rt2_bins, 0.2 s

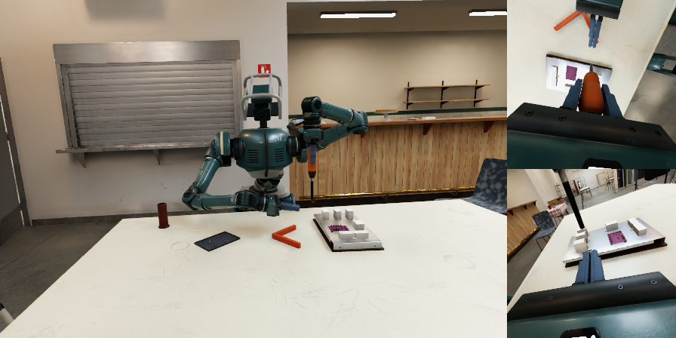R 449 81 99, 0 98 -20, 100 -1 -7, 2. L 443 145 291, -1 0 -100, -100 6 1, 34. Base. Camera 1565 -147 467, -98 6 -18, 6 100 -4

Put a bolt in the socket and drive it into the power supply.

0 128 141 126 131 119 128 255 132 109 133 128 128 128 254 128 128 128
